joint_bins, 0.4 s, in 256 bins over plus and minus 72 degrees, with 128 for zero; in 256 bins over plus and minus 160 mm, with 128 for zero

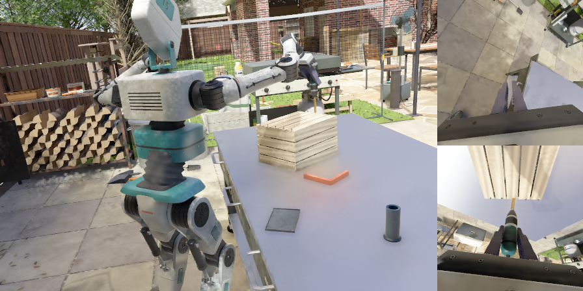R joints 101 40 -81 63 -117 85 -133, 694 -406 1105, 51 -28 -81, 47 88 -1, 34. L joints 69 68 -40 117 -109 103 109, 488 373 1067, 49 10 -87, 83 -35 43, 12. Torso joints 343. Base. Camera -1069 -991 1380, 79 54 -29, 53 -84 -11

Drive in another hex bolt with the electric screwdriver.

128 128 128 128 128 128 128 0 128 128 128 128 128 128 128 24 128 128 128 128
